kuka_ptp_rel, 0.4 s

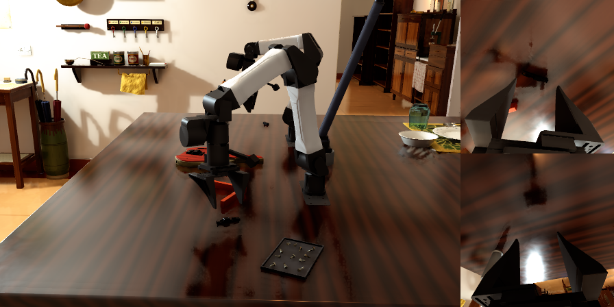R joints -15 -18 117 70 89 -5, 246 -351 887, 18 -3 -98, 17 98 0, 72. L joints -31 13 107 58 97 -87, 308 523 816, -3 13 -99, 83 56 4, 75. Camera 263 1599 1262, 4 -96 -28, -100 -4 1

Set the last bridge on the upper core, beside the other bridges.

L: PTP_REL {A1 -0.89, A2 0.55, A3 2.77, A4 -1.56, A5 -1.89, A6 -10.00}
